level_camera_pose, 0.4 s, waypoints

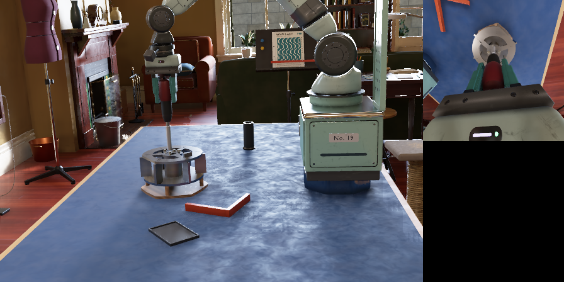R -144 250 1512, 0 100 0, -99 0 12, 36. Camera 528, -1 25 97, 100 5 0
R464562628500600500401500512036

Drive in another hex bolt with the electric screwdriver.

R464565628500600500401500512000
